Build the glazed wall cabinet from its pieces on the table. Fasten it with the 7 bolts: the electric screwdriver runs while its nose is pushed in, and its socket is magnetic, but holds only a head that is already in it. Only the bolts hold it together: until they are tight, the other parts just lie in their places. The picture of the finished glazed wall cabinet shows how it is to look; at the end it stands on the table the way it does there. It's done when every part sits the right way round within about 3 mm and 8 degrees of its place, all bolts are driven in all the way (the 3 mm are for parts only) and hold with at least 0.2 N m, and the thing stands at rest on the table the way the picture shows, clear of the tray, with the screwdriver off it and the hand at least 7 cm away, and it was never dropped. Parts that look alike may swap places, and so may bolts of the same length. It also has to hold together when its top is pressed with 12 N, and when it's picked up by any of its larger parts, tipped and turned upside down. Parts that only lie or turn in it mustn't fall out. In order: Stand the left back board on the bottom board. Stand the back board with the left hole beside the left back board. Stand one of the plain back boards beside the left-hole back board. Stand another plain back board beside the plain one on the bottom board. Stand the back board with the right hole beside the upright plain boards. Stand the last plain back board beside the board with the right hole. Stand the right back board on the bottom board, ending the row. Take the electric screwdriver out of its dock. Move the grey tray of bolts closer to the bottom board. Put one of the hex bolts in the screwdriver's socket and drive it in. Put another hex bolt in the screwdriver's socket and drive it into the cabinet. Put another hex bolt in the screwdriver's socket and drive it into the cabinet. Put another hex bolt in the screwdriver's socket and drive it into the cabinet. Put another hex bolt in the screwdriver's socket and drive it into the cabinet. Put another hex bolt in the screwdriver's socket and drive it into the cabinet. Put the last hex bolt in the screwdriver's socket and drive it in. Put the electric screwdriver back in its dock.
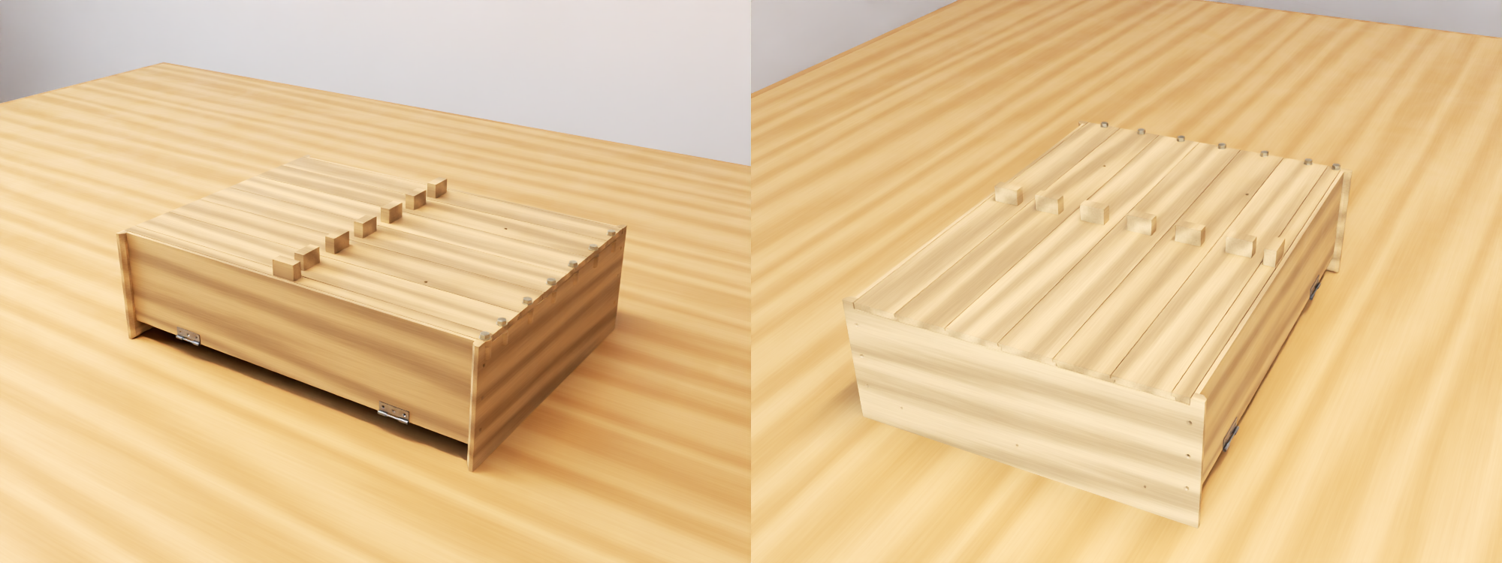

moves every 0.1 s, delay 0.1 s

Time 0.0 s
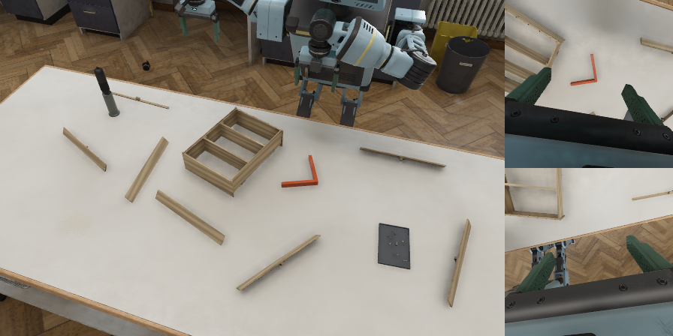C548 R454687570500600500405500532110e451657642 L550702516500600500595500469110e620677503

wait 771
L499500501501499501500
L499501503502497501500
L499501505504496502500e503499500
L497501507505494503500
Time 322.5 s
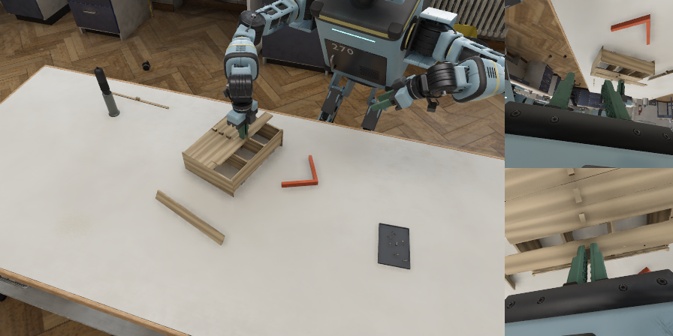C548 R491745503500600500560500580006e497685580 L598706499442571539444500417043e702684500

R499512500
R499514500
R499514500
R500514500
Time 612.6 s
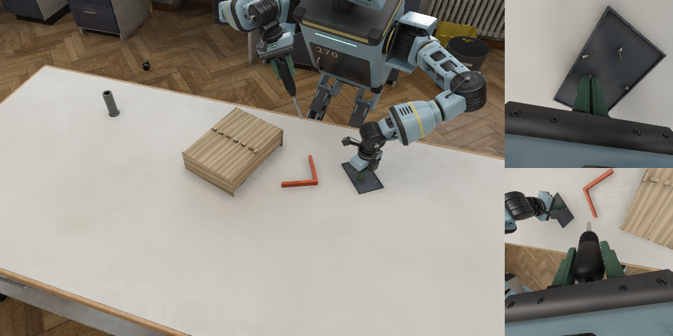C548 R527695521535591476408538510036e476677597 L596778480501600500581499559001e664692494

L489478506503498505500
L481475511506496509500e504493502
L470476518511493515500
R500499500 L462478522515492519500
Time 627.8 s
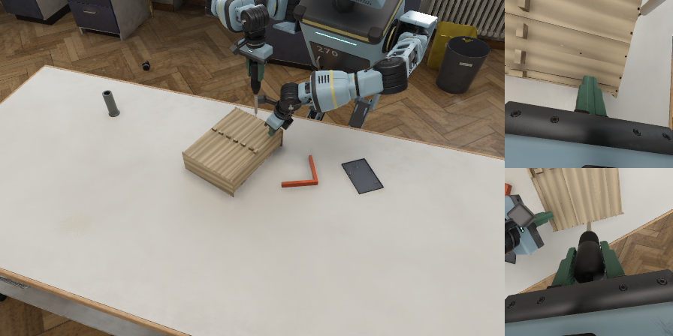C548 R502711542499600499421500562036e468675610 L515755517473594521561500579000e605683503

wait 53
R499500501
R498500503
R497501504
R496501504
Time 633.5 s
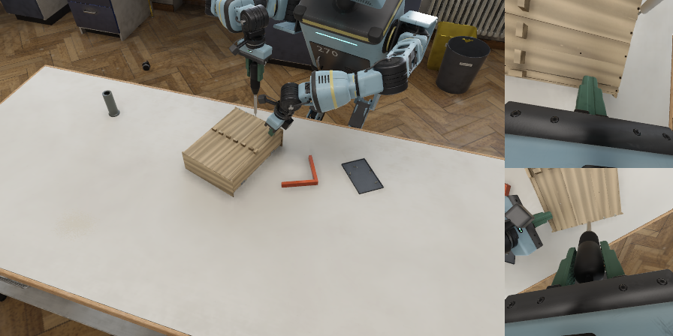C548 R501711543499600499421500562036e468675610 L515755517473594521561500579000e605683503

R497501504
R497501504
R497501504
R498501502
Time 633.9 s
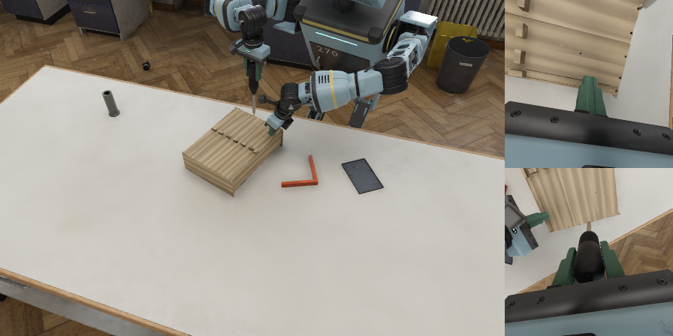C548 R499712545499600499421500562036e466676612 L515755517473594521561500579000e605683503

R500501501
hold
R500500500
hold
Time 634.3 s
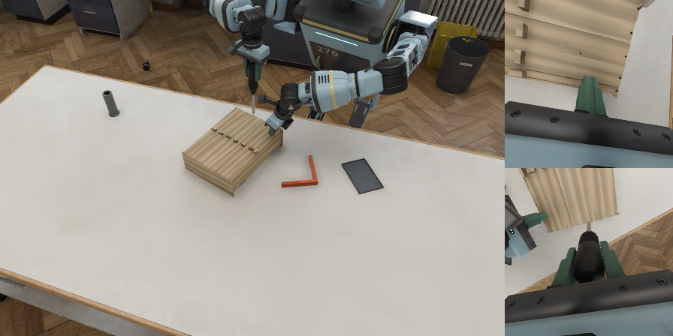C548 R499713545499600499421500562036e466676613 L515755517473594521561500579000e605683503

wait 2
R501499500
hold
R501499501
R499499501
hold
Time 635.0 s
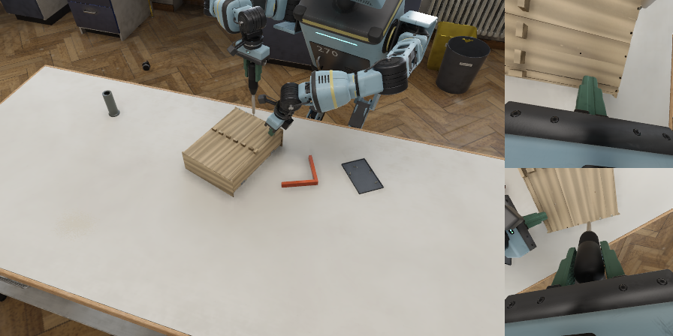C548 R499713545499600499421500562036e466676613 L515755517473594521561500579000e605683503

R499499499
R499500499
R500500499
R501499499
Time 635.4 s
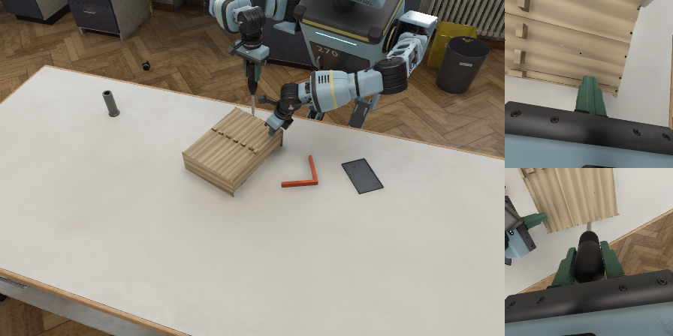C548 R499713545499600499421500562036e466677613 L515755517473594521561500579000e605683503

hold
R501499500
R500499501
R499499501500499500500
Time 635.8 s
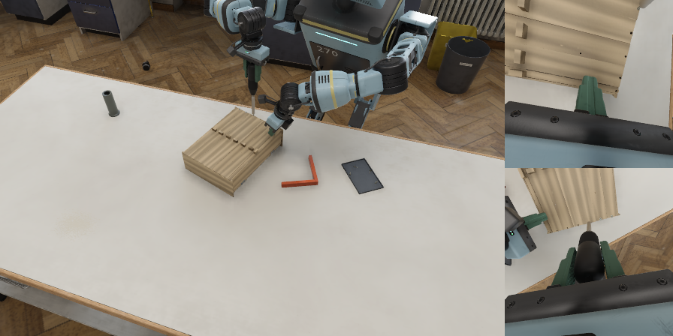C548 R499713545499600499421500562036e466677613 L515755517473594521561500579000e605683503

R499499501
hold
hold
R501499500
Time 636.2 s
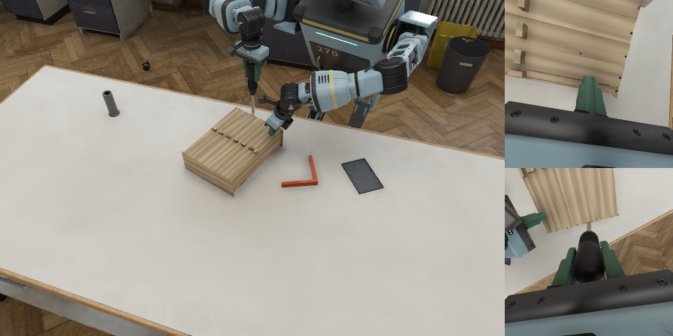C548 R499713545499600499421500561036e466677613 L515755517473594521561500579000e605683503

hold
R501500500
hold
R500500500
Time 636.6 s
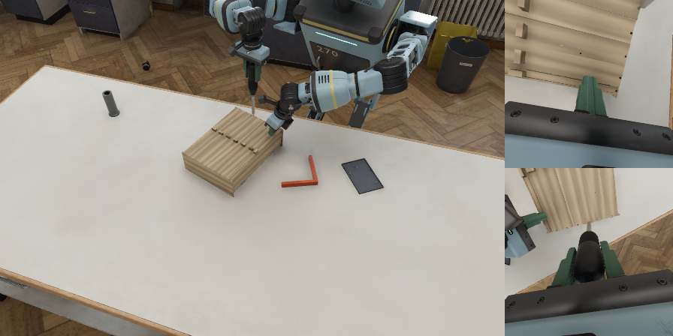C548 R499714545499600499421500561036e466677613 L515755517473594521561500579000e605683503

R500501500
R500501500
R500500500
R500500500
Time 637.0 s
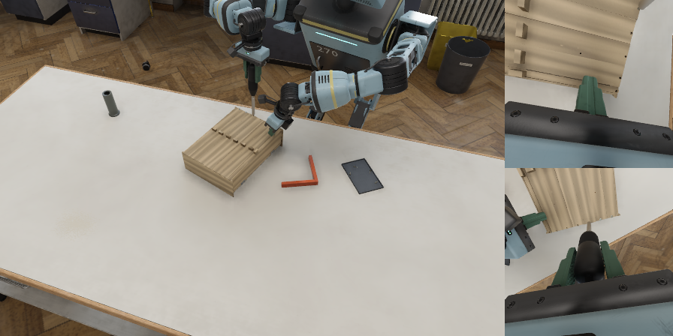C548 R499714545499600499421500561036e466677613 L515755517473594521561500579000e605683503

hold
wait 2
R501500500
hold
hold
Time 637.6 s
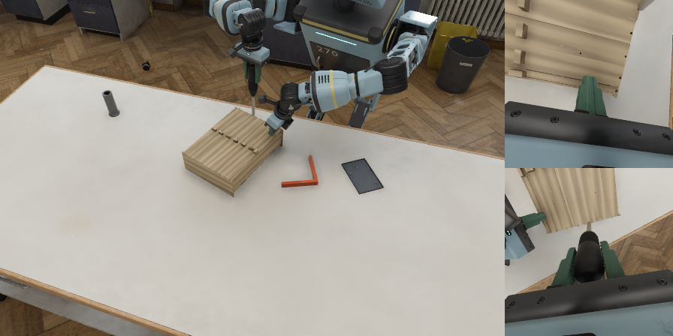C548 R499715545499600499421500561036e466677613 L515755517473594521561500579000e605683503

R499499501
hold
R499499500
R500499499
R500500498
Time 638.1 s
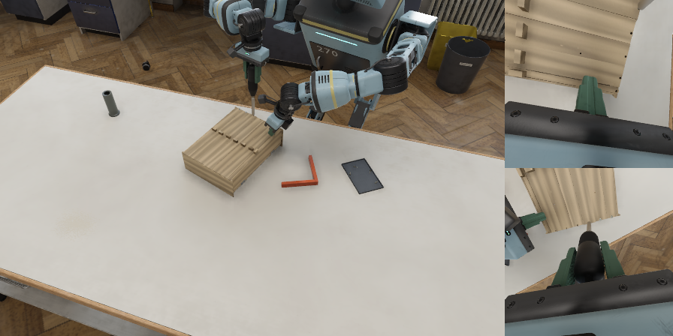C548 R499715545499600499421500561036e466678613 L515755517473594521561500579000e605683503

hold
R501499500
R502499501
R500499501
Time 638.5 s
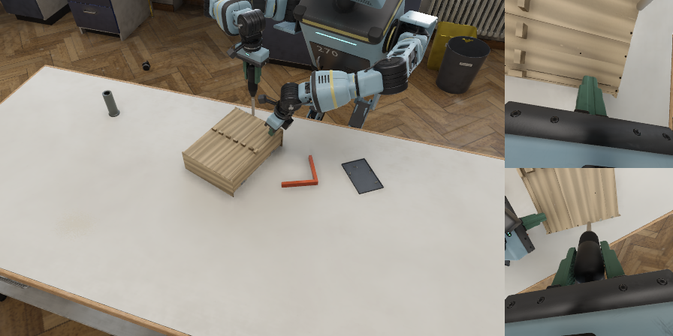C548 R499715545499600499421500561036e466678612 L515755517473594521561500579000e605683503

R499499501
hold
hold
hold
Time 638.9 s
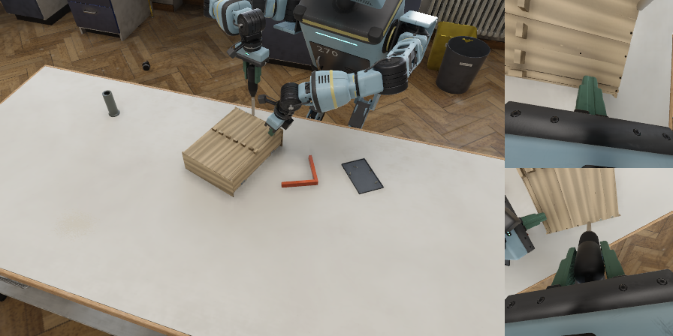C548 R499715545499600498421501561036e466678613 L515755517473594521561500579000e605683503

hold
hold
R501500500
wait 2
R500501501501500500500
hold
R500502501
hold
R500499500500500500500
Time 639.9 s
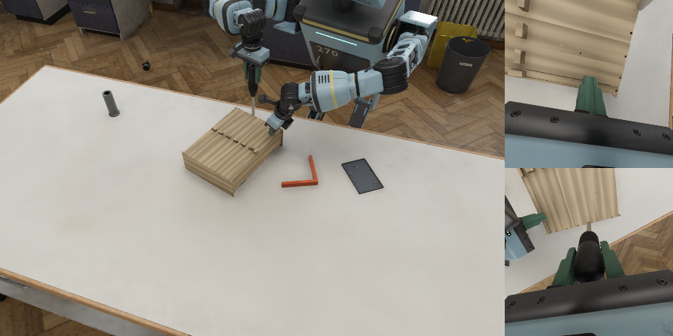C548 R499715545499600498421500561036e466678613 L515755517473594521561500579000e605683503

R500499501501500500500
hold
hold
hold
R500499500
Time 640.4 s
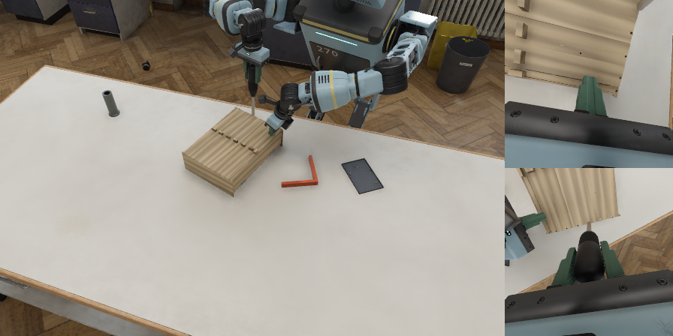C548 R499715545499600498421500561036e466678613 L515755517473594521561500579000e605683503

hold
hold
hold
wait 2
R500501501
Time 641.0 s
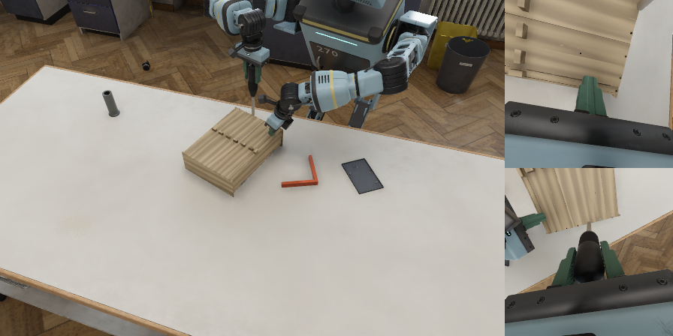C548 R499715545499600499421500561036e466678613 L515755517473594521561500579000e605683503

R500504501
R500506501
hold
hold
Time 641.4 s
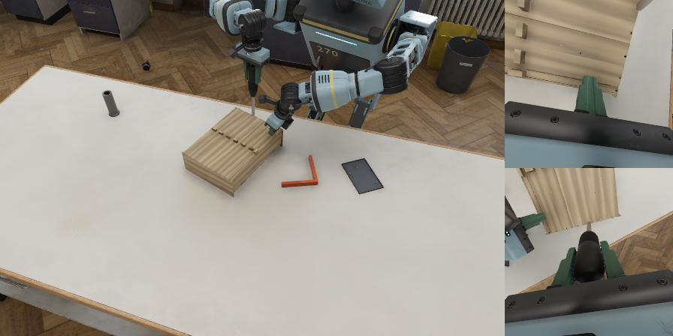C548 R499716545499600498421500561036e465678613 L515755517473594521561500579000e605683503

hold
R500504501
R500505501
hold
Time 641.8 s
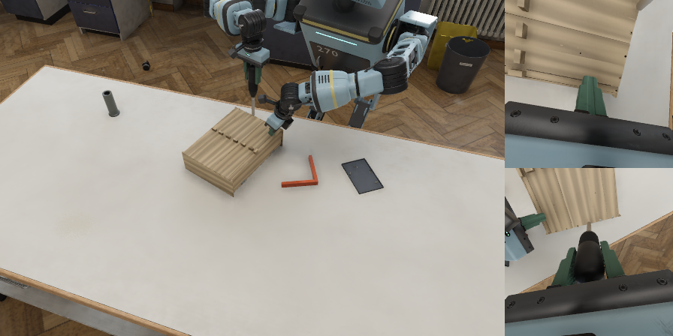C548 R499716545499600498421500561036e465678613 L515755517473594521561500579000e605683503

hold
hold
hold
R500505501
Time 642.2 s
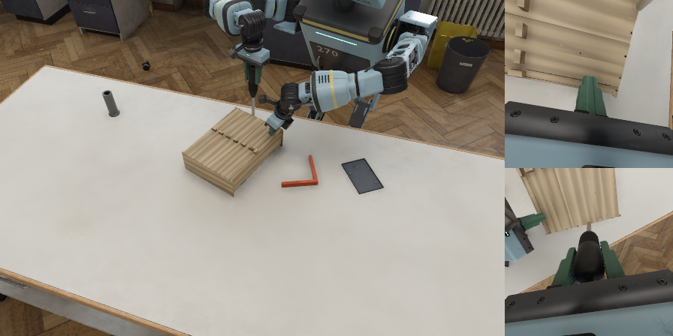C548 R499716545499600498421500561036e465678613 L515755517473594521561500579000e605683503

hold
hold
hold
hold
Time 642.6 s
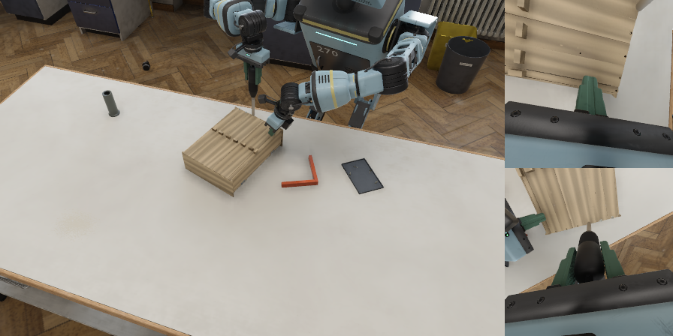C548 R499716545499600498421500561036e465678613 L515755517473594521561500579000e605683503

R499505500
hold
hold
R500504501
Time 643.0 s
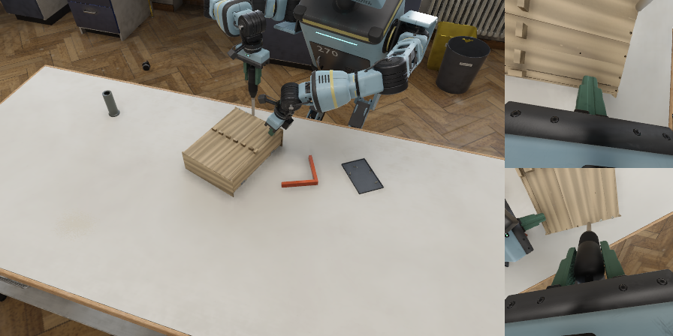C548 R499716545499600498421500561036e465679613 L515755517473594521561500579000e605683503

hold
R500505501
hold
hold
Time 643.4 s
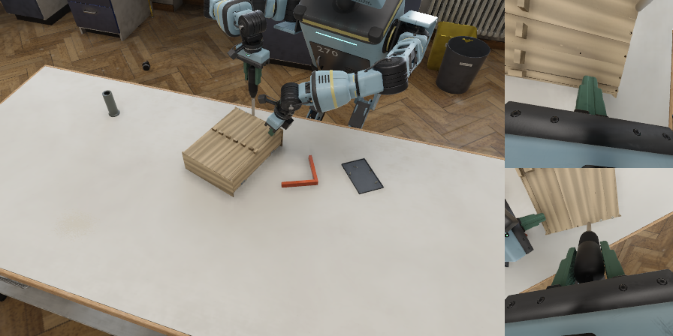C548 R499716545499600498421500561036e465679613 L515755517473594521561500579000e605683503

hold
hold
hold
hold
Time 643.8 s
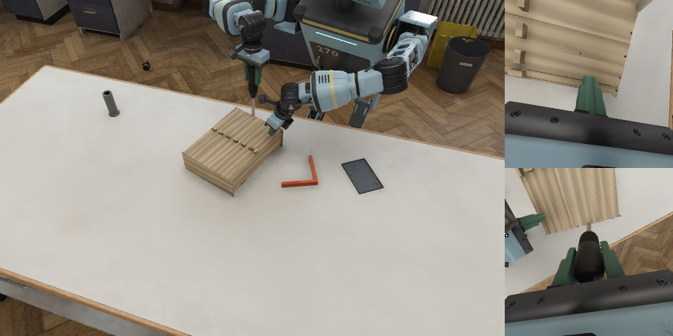C548 R499717545499600498421500561036e465679613 L515755517473594521561500579000e605683503

hold
R500505501
hold
hold
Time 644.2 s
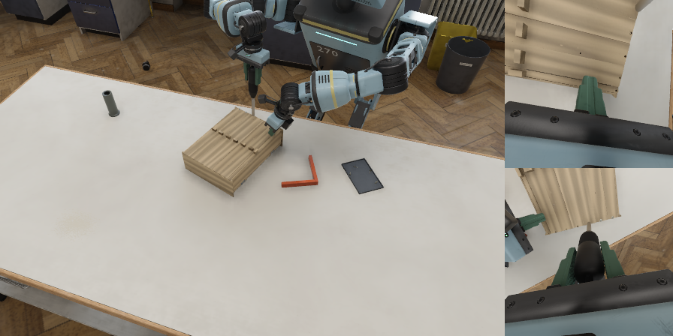C548 R499717545499600498421500561036e465679613 L515755517473594521561500579000e605683503

hold
hold
hold
R500505500
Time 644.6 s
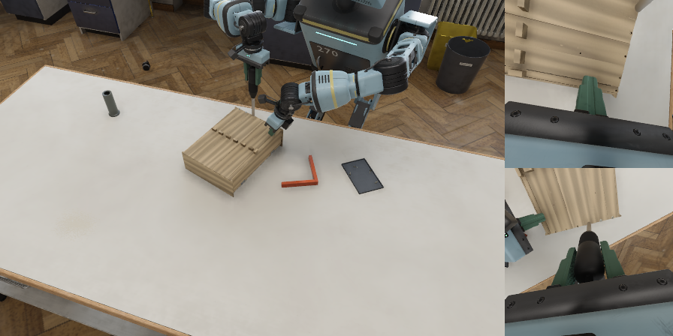C548 R499717545499600498421500561036e465679613 L515755517473594521561500579000e605683503

hold
hold
hold
hold
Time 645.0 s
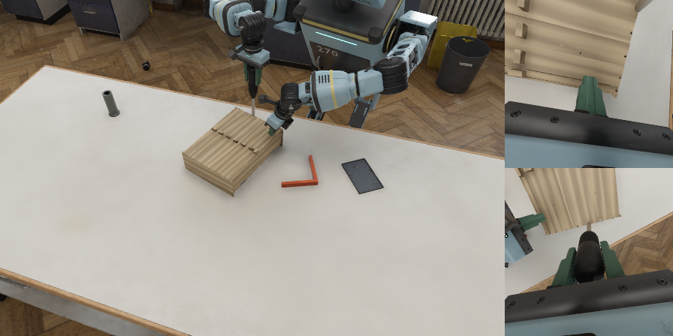C548 R499717545499600498421500561036e465679613 L515755517473594521561500579000e605683503

hold
R499505501
hold
hold
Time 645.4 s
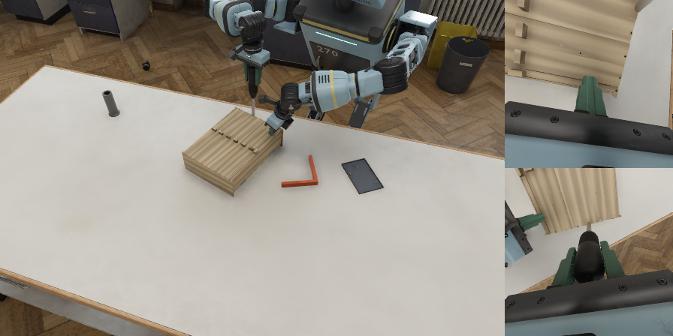C548 R499717545499600498420500560036e465679613 L515755517473594521561500579000e605683503

R500504501
hold
R500505501
hold
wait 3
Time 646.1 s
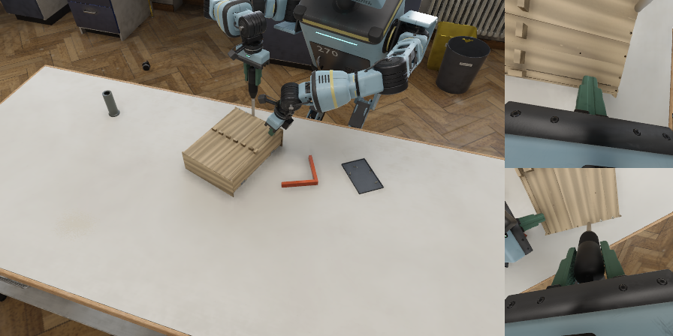C548 R499717545499600498421500561036e465679613 L515755517473594521561500579000e605683503

Re502572475
hold
hold
R497504500
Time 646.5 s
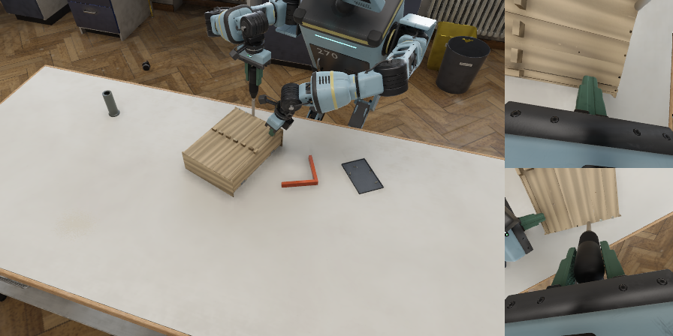C548 R499717545498600499421499561036e466693607 L516755517473594521561500579000e605684503

hold
hold
hold
hold
